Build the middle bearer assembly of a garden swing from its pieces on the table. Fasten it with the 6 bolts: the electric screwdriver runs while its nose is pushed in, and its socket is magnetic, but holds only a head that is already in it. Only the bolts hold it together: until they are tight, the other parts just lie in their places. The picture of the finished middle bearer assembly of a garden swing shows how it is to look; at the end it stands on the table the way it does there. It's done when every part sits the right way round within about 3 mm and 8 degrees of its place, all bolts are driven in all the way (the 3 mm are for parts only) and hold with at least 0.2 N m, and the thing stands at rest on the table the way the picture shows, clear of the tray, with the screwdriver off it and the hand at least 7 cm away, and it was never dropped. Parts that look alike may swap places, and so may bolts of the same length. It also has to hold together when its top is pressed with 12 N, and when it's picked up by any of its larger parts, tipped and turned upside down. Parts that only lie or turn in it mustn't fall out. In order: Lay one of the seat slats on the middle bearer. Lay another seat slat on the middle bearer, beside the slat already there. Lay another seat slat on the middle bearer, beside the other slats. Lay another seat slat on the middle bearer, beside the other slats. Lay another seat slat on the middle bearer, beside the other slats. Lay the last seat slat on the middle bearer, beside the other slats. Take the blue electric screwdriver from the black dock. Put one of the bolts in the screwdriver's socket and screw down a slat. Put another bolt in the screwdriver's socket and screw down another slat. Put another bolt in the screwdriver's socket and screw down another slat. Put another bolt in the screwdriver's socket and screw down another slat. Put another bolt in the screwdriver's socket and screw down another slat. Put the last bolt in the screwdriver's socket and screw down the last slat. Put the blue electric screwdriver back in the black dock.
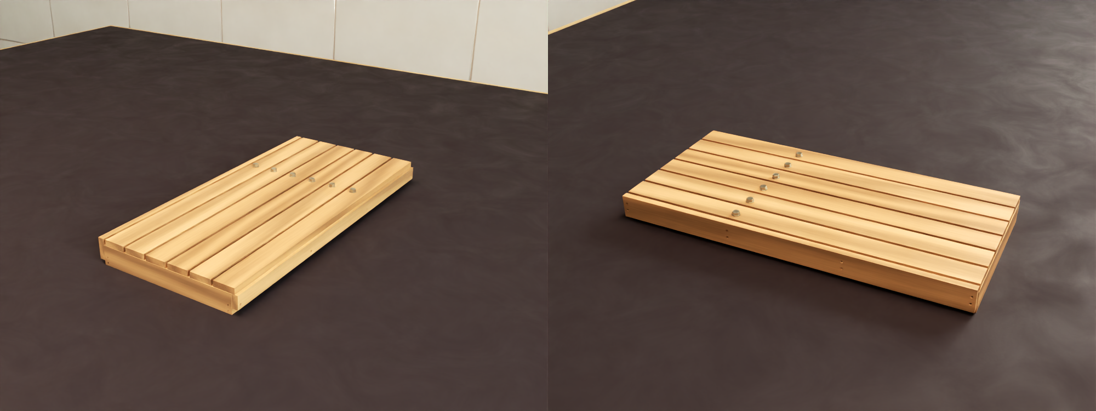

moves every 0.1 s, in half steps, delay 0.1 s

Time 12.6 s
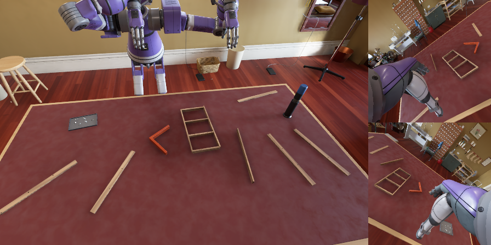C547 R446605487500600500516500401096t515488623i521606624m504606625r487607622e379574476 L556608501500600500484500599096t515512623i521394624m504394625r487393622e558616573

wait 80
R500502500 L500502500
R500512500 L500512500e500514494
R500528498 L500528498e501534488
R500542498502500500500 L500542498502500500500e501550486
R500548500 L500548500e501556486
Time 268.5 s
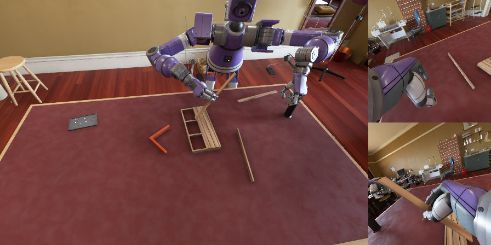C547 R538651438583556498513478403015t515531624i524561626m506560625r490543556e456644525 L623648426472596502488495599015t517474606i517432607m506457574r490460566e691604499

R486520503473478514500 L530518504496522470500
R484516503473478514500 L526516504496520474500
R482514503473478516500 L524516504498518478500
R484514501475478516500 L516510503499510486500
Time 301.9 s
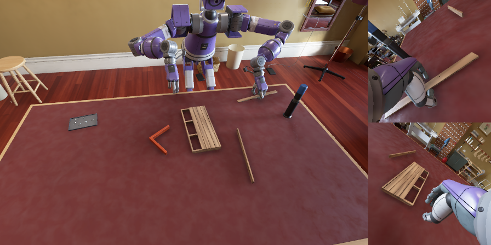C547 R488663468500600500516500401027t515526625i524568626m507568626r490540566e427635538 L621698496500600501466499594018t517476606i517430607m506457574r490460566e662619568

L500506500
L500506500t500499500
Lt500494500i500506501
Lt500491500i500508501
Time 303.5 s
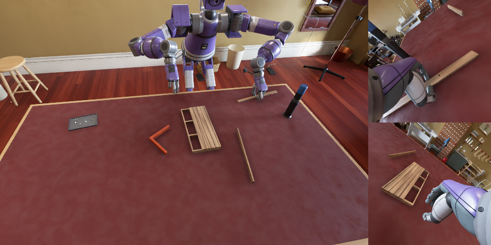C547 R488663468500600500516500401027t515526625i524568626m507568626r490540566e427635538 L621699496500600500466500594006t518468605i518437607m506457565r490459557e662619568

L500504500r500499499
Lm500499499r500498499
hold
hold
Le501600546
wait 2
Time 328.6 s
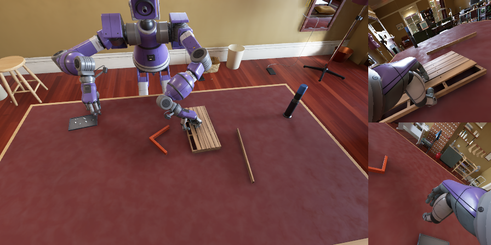C547 R394663422500600500515500401027t515526625i524568626m507568626r490540566e334635492 L513693419522596482403519483014t517474606i517432608m506457574r490460566e522622474

L508498501
L506498502
L504498502
L504500500
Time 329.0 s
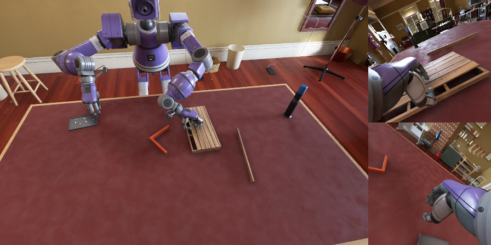C547 R394663422500600500515500401027t515526625i524568626m507568626r490540566e334635492 L515693419522596482403519483014t517474606i517432608m506457574r490460566e523621474

L504500500
L502500500500500498500e496494498
L500500500
L496500498t500499500
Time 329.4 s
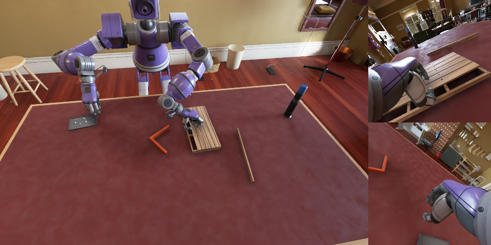C547 R394663422500600500515500401027t515526625i524568626m507568626r490540566e334635492 L515693419523596482403520483015t517474607i517432608m506457574r490460566e523621474

L494500498
hold
hold
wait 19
L504500500
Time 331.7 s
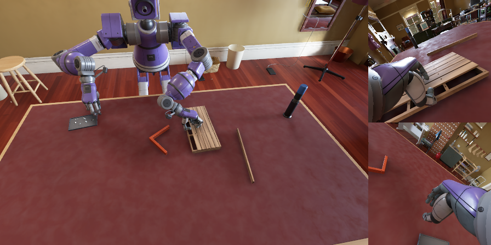C547 R394663422500600500515500401027t515526625i524568626m507568626r490540566e334635492 L515693419523596482404520483014t517473607i517432608m506457574r490460566e523620474

L506500502
L506500502
L506500500
hold
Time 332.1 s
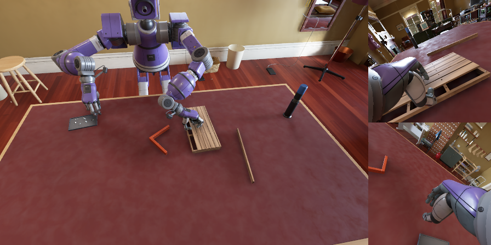C547 R394663422500600500515500401027t515526625i524568626m507568626r490540566e334635492 L516693419523596482403520483014t517474607i517432608m506457574r490460566e523620474

hold
L498500500
L494500498
hold
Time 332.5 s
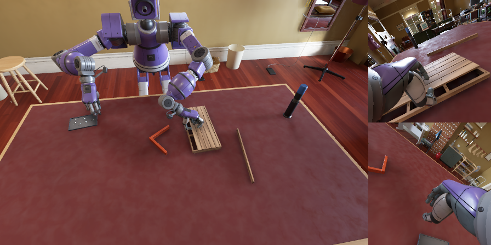C547 R394663422500600500515500401027t515526625i524568626m507568626r490540566e334635492 L516693419523596482404520483014t517474607i517432608m506457574r490460566e523620474

hold
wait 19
L504502500
L506502502
L506502502
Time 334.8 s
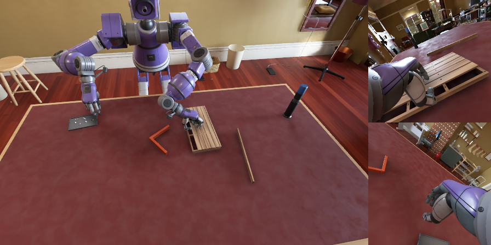C547 R394663422500600500515500401027t515526625i524568626m507568626r490540566e334635492 L515693419523596482404520483014t517474607i517432608m506457574r490460566e523621474

L506500502
L504500502
hold
L496500500
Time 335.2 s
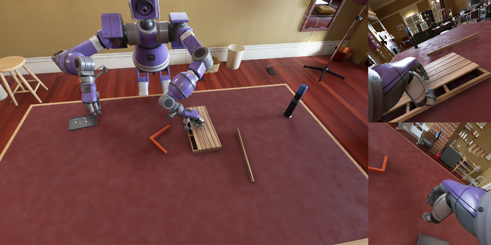C547 R394663422500600500515500401027t515526625i524568626m507568626r490540566e334635492 L516693419523596482403520483015t517474607i517432608m506457574r490460566e524621474

L494498500
hold
L498500498
hold
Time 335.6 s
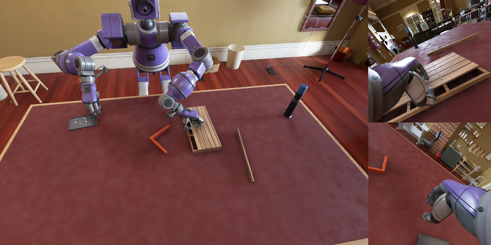C547 R394663422500600500515500401027t515526625i524568626m507568626r490540566e334635492 L516693419523596482404520483014t517474607i517432608m506457574r490460566e524621474

hold
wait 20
L502500502
L504500502
L506500502
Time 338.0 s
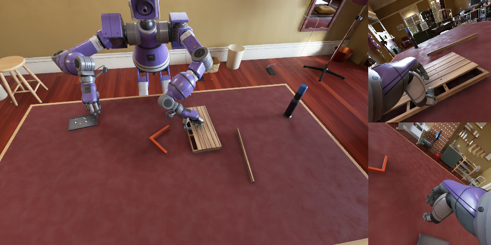C547 R394663422500600500515500401027t515526625i524568626m507568626r490540566e334635492 L516693419523596482404520483014t517474607i517432608m506457574r490460566e523621474

hold
hold
hold
L500500500
L496500500t500499499
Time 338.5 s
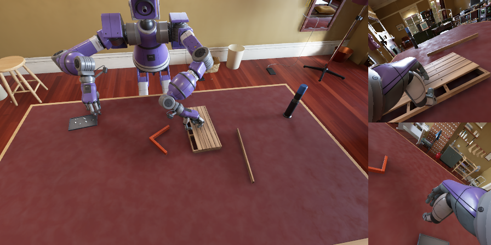C547 R394663422500600500515500401027t515526625i524568626m507568626r490540566e334635492 L516693419523596482404520483015t517474607i517432608m506457574r490460566e524621474

hold
hold
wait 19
L502500500
L504500500
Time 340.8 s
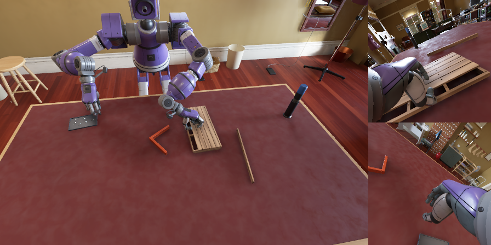C547 R394663422500600500515500401027t515526625i524568626m507568626r490540566e334635492 L516693419523596482404520483014t517473606i517432608m506457574r490460566e524621474

L506500500t500500501
L506500500
L504500500
hold
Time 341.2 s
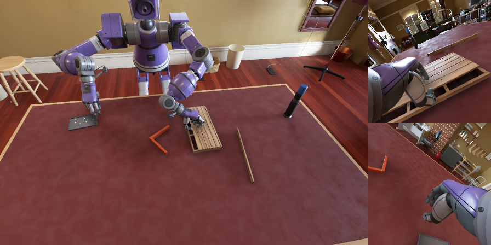C547 R394663422500600500515500401027t515526625i524568626m507568626r490540566e334635492 L517693419523596482403520483015t517474607i517432608m506457574r490460566e524621475

L500500498
L498502498t500499499
L494502498
hold
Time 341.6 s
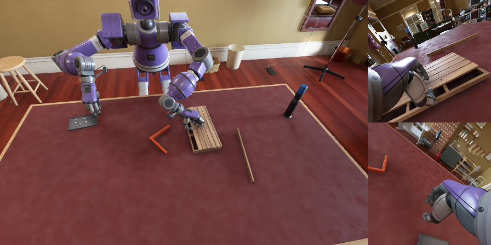C547 R394663422500600500515500401027t515526625i524568626m507568626r490540566e334635492 L517693419523596482404520483014t517474606i517432608m506457574r490460566e524621474

hold
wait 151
L500492500
L500478502
L504460502500500502500e512470503
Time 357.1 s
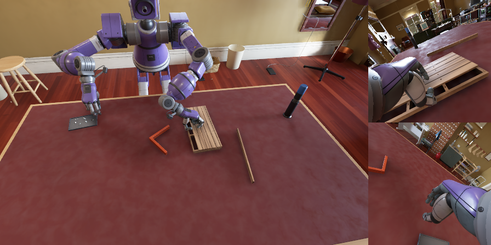C547 R394663422500600500515500401027t515526625i524568626m507568626r490540566e334635492 L516692419523596482404520483014t517474606i517432608m506457574r490460566e524621474

L512446499t500502500i500499500
L536444497504498506500t500503500i500497500
L564454495507496510500
L580464496507494512500
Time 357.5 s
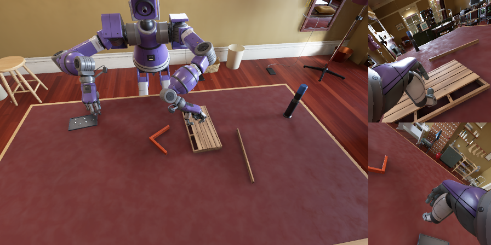C547 R394663422500600500515500401027t515526625i524568626m507568626r490540566e334635492 L520682419521596483403518483016t517475606i517431608m506457574r490460566e528614476

L586468498509494513500e544476529
L588474497509494513500
L590478497509494511500
L588482499509494511500
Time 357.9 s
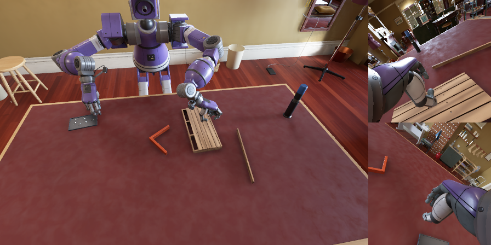C547 R394663422500600500515500401027t515526625i524568626m507568626r490540566e334635492 L538674418512599490403510479018t517476606i517429608m506457574r490460566e538609482

L588478499507494512500
L578480498507494512500e513492511
Re500500500 L568482499507496510500
L552482498504496506500
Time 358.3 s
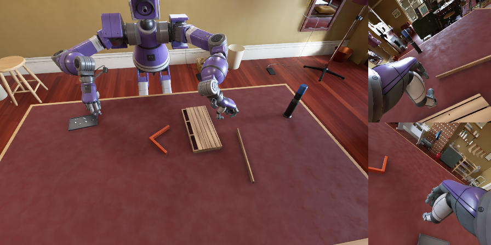C547 R394663422500600500515500401027t515526625i524568626m507568626r490540566e334636492 L557671418503600497403502475018t517476606i517429608m506457574r490460566e543608486

L536486497502498504500
L518498499
L508496499
hold
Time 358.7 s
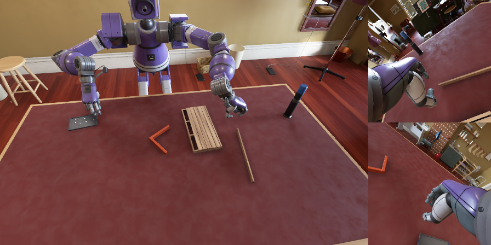C547 R394663422500600500515500401027t515526625i524568626m507568626r490540566e334635492 L565668418499600500404499474018t517476606i517429608m506457574r490460566e543607486

L500500500
hold
hold
B501503498
B502508495
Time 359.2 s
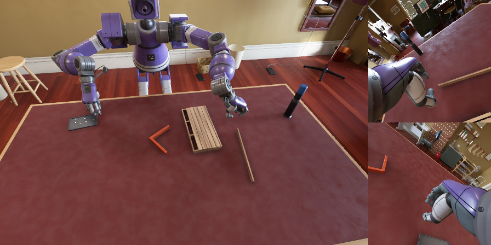C547 R394663422500600500515500401027t515526625i524568626m507568626r490540566e334635492 L565668418500600500404499474018t517476606i517429608m506457574r490460566e543607486

B503514491
B504519487
B506523485
B507526482
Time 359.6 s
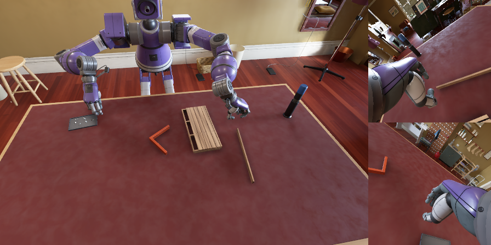C547 R396663423500600500513500401027t515526625i524568626m507568626r490540566e338635495 L567668414500600500403500476018t517476606i517429608m506457574r490460566e547607483

B507529480
L500500500 B508532478
B509534477
B509535476
